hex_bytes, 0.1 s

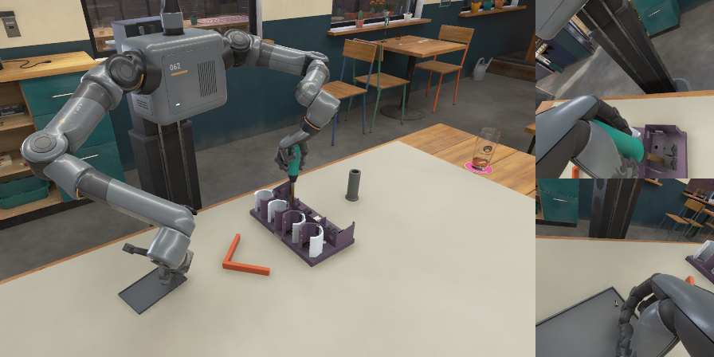R -267 708 683, -29 96 -3, 19 8 98, 0, tips 17 39 107, 24 51 109, 6 44 68, -13 42 60. L 76 558 1012, 8 99 -9, 97 -10 -20, 28, tips 17 -26 123, 26 -70 124, 6 -70 124, -14 -43 56. Base. Camera 731, -1 51 86, 100 1 0

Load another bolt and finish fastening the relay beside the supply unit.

7C98047AB7F08818E0FFF8008008008008008008008008008008008007FF7FD818800800800DED800800800800800800800800800800800800800800800
